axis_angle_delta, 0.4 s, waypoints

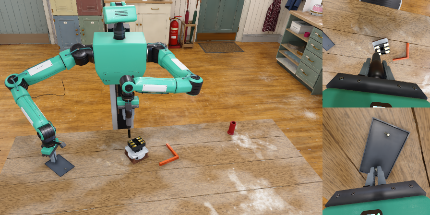R 517 -416 21, 0 0 -100, 95 -30 0, 8. L 515 20 296, -1 1 -100, 1 100 1, 34. Base. Camera 1636 -33 1166, -80 16 -58, 16 99 5

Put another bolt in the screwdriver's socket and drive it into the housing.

right position: 0.3 0.2 -0.3; rotation: 0.10 -0.85 0.52 0.1; gripper: 2.3
left position: 0.0 0.0 0.1; rotation: -0.95 -0.28 -0.15 0.1; gripper: 2.5
base: 0.0 0.0 0.0
